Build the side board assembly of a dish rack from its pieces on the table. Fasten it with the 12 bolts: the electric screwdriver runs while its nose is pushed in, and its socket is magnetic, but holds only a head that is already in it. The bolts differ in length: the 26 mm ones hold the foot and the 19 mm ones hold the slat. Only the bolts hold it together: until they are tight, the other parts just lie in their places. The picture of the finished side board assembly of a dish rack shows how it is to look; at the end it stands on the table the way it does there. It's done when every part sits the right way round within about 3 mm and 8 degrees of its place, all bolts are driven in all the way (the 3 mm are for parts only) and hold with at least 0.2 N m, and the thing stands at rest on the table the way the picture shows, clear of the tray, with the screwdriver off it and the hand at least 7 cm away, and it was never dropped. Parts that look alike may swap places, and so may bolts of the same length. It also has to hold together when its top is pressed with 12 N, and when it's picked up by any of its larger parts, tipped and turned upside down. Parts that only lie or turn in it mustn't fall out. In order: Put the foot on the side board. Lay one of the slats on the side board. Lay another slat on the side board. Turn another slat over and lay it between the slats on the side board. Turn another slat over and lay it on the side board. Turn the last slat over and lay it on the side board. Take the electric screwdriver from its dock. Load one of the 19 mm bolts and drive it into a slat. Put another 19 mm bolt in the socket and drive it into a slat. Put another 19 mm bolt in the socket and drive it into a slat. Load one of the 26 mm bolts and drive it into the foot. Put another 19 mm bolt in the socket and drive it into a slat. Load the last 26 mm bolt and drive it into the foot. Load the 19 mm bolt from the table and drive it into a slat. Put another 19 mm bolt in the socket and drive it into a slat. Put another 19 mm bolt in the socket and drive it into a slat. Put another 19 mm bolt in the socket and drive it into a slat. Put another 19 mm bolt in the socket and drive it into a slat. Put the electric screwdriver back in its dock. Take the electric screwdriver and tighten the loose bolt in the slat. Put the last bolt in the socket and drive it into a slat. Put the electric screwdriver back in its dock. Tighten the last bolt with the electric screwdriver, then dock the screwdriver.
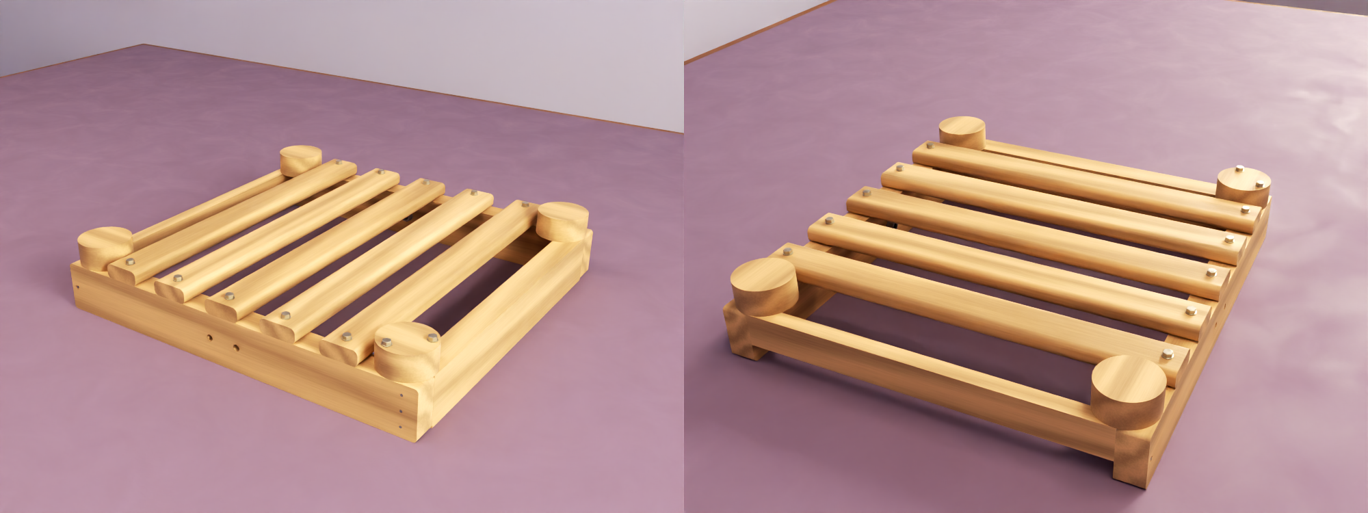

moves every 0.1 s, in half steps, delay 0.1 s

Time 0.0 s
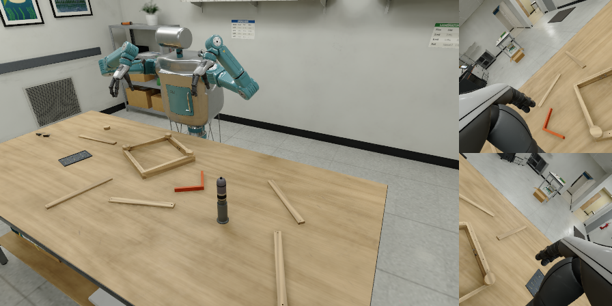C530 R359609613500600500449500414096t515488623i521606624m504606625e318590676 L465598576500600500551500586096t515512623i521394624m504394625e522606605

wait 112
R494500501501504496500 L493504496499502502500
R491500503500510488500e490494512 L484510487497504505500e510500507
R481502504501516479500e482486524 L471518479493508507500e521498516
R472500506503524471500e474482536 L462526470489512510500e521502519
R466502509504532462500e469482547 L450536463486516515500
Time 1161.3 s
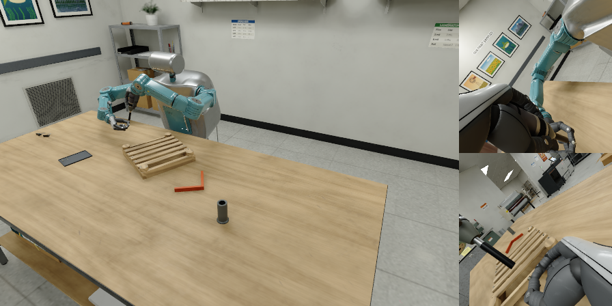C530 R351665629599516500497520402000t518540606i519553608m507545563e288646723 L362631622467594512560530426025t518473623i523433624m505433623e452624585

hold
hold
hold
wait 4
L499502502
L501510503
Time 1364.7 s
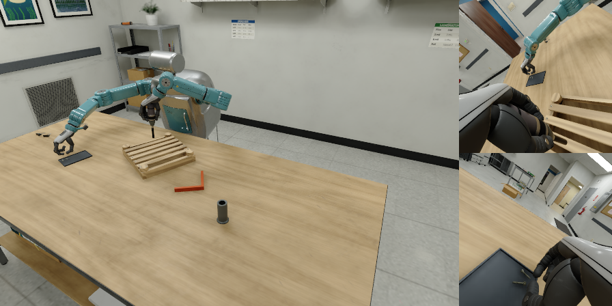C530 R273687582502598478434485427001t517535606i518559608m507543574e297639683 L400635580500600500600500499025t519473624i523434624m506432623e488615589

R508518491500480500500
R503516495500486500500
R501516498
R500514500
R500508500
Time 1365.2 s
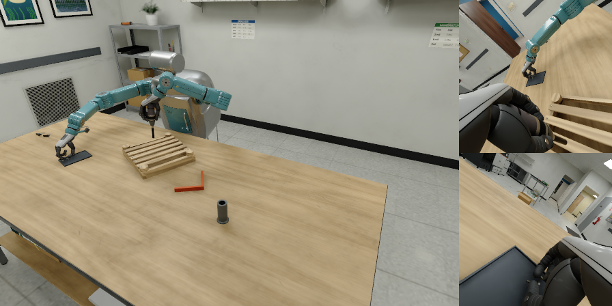C530 R275692579504598479444485419001t517535606i518559608m507543574e299642681 L400635580500600500600500499025t519473624i523434624m506432623e488615589

R500506500
hold
Rt500500501
hold
hold
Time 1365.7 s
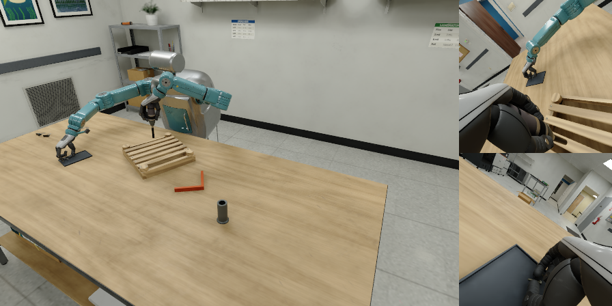C530 R275693579504598478444485419000t517536605i518559608m507543574e299643681 L400635580500600500600500499025t519473624i523434624m506432623e488615589

Rt500499502
hold
hold
hold
Rt500498502
hold
hold
hold
hold
hold
hold
Rt501497502
hold
hold
hold
hold
Rt500497502
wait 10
Rt500496502
hold
hold
hold
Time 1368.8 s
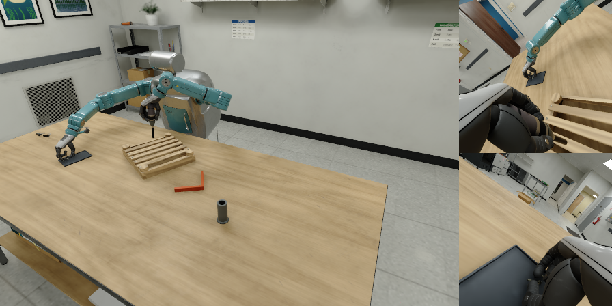C530 R275692579505598478444485419001t517535606i518559608m507543574e299643681 L400635580500600500600500499025t519473624i523434624m506432623e488615589

hold
Rt499497501
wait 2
Rt500497501
hold
Rt500498500
hold
Rt500498500
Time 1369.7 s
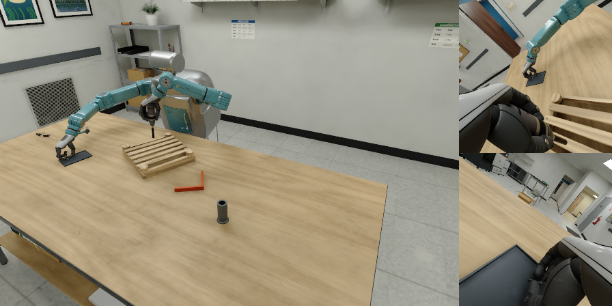C530 R275693579505598478444485419001t517535605i518559608m507543574e299643681 L400635580500600500600500499025t519473624i523434624m506432623e488615589

hold
R499502502t500500502i500496500
Rt500502502i501495500
Rt500503502i501495500
Rt500503501i501495500
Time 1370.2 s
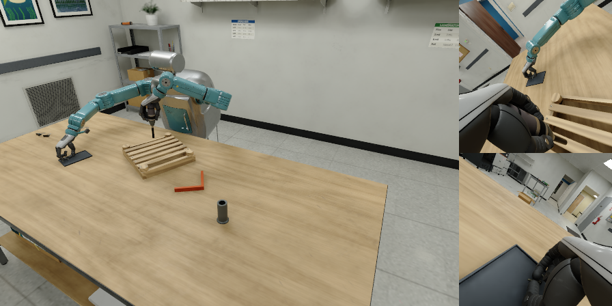C530 R275692579505598478444485419000t518536606i519555608m507543574e299643681 L400635580500600500600500499025t519473624i523434624m506432623e488615589

Rt500503500
Lt501468487
Rt500503500
Rt500499500i500498499
Rt500501499i500496498m500500499
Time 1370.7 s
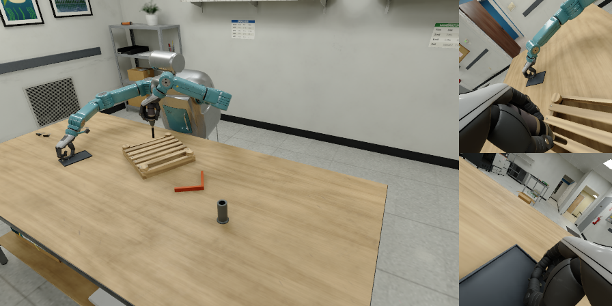C530 R275692579504598478444485419000t518539606i519552609m507543574e299643681 L400635580500600500600500499025t519473624i523434624m506432623e488615589

Rt501503498i501494497m500500497
Ri501495497
Rm500500497
Rt500504498m500500497
R500506500m500500497
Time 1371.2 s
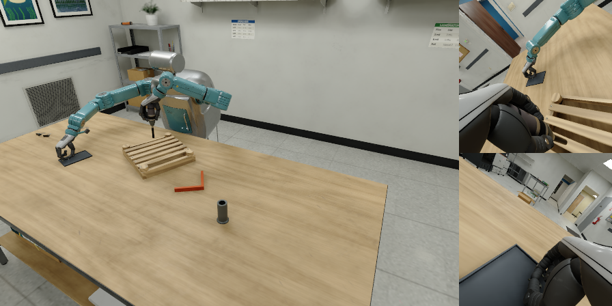C530 R275693579504598478444485419000t518538606i519551608m507544570e299643681 L400635580500600500600500499025t519473624i523434624m506432623e488615589

R500508500m500500497
Rm500500497
R500506500m500500497
R499500502m500500497
R500494500m500500497
R500486500m500501498
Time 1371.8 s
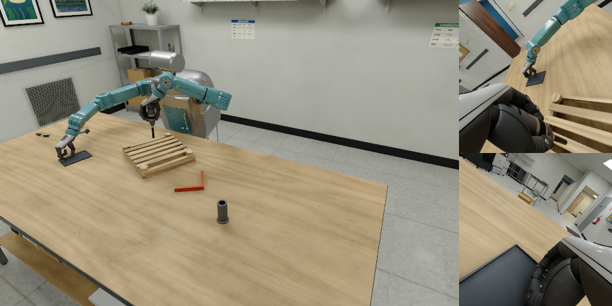C530 R275693579505598479444485419000t518538606i519551608m507544565e299643681 L400635580500600500600500499025t519473624i523434624m506432623e488615589

R501478498499500502500 Li499514495
R498476499m500501499
R498478499
R499488502 Li498513496
hold
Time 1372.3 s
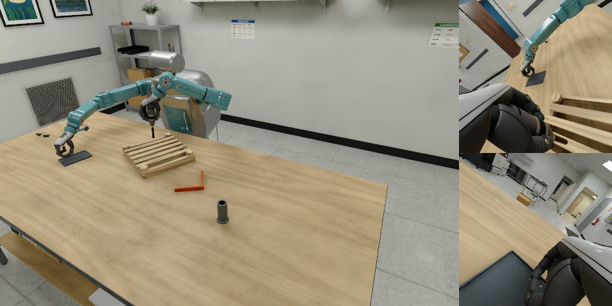C530 R275688579504598478444484419000t518538606i519551608m507545563e299641681 L400635580500600500600500499025t519473624i525435624m506432623e488615589

R500500500
hold
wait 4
R502498501e499492502
R501496503500498500500
R504492505498494499500
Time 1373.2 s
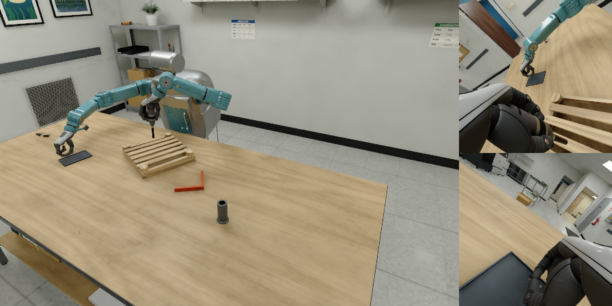C530 R275687579504598479444484419000t518538606i519551608m507545563e299640681 L400635580500600500600500499025t519473624i525435624m506432623e488615589

R511492509498490499500
R517488514499486502500
R521484519496482502500
R528482523494476501500
R533482526493472503500
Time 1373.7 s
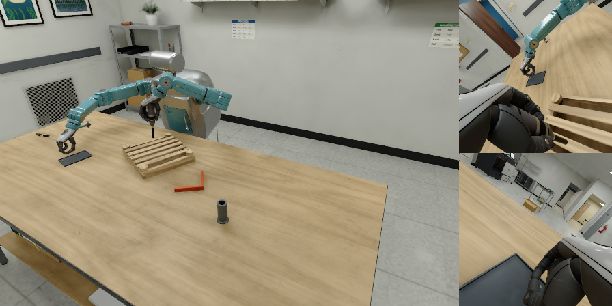C530 R278684582505597477453482414000t518538606i519551608m507545563e296639686 L400635580500600500600500499025t519473624i525435624m506432623e488615589

R540480531493468503500
R545480537492462505500
R550478540491458506500 Lt501468487
R556478546491454506500
R561476552490448505500e487500553
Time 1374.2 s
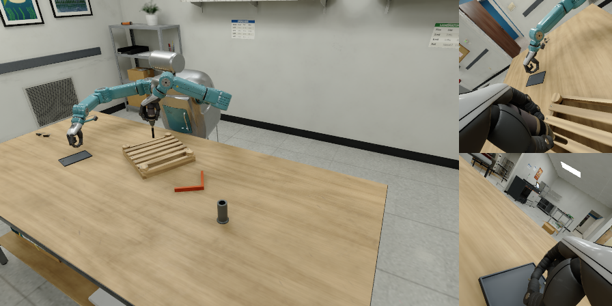C530 R289679590509596473482474405000t518538606i519551608m507545563e291639699 L400635580500600500600500499025t519473624i525435624m506432623e488615589

R566476555486442507500
R570476558485440509500
R574478558485438509500
R576480559483436511500
R576484559482436512500
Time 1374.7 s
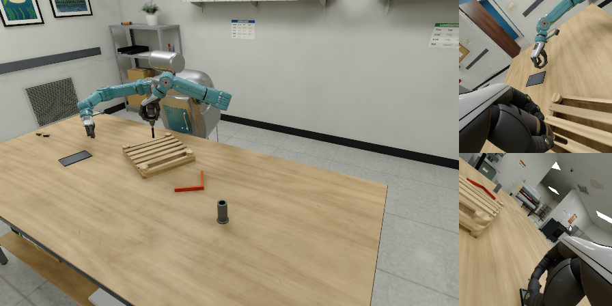C530 R308673605516593467533463413000t518538606i519551608m507545563e288641712 L400635580500600500600500499025t519473624i525435624m506432623e488615589

R578484560481438511500e500510522
R579484561480438513500
R578484563478438515500
R577488565478438515500
R575490564478440515500 L498498503t502468487
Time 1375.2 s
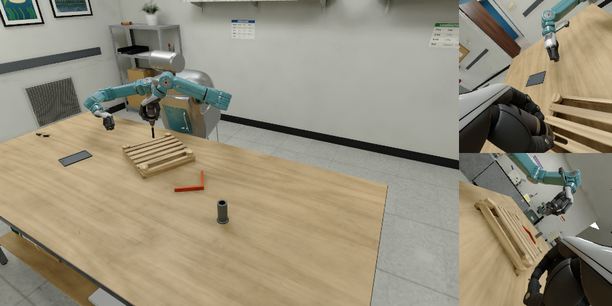C530 R328668621524589461578459452000t518538606i519551608m507545563e288644718 L400635580500600500600500499025t519473624i525435624m506432623e488615589

R572490559478444515500e500502500 L496496507503500502500
R566490553480448513500 L488492514509498501500
R562492548481454511500 L479490522516496501500t501468487
R555494543482458510500 L466488533522492503500
R548496536483462511500 L459488545529490503500
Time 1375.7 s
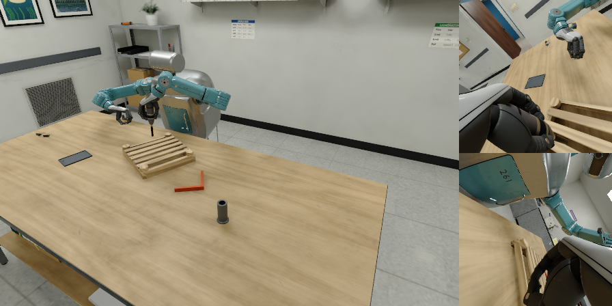C530 R347665636532585457594466503000t518538606i519551608m507545563e289646718 L397634583500600506600500501025t520473624i525435624m506432623e486615588

R541498532486468510500i501496498 L449488555537490502500
R535498527487472508500 L438490562544488502500e458498491
R530500524488476507500e499496490 L435494567547486502500
R525500521491482506500t500505497 L433500569546486499500
R521498519492486505500 L440502573543488500500
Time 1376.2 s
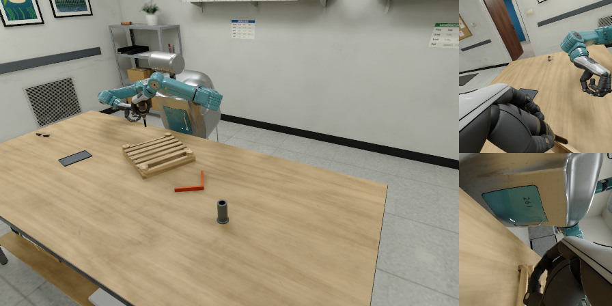C530 R357665644537582456591476534000t518538606i520551608m507545563e289647715 L383632599496592540599500511025t520473624i525435624m506432623e476615586

R516504513496488502500 L445514566539488499500
R508502505497494501500 L451516556533490500500
L463516552526494500500
L474516543519496500500
L483518530512496500500t500468487
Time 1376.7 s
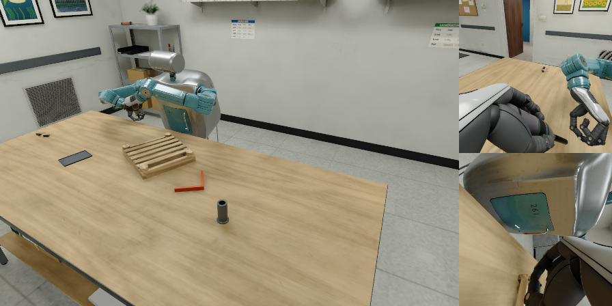C530 R361665647539581456589480542000t517538606i520551608m507545563e289647714 L369634617492574567598494519025t520473624i525435624m506432623e466619585

L491516518
L497510512i497513495
L498506506t501468487
hold
hold
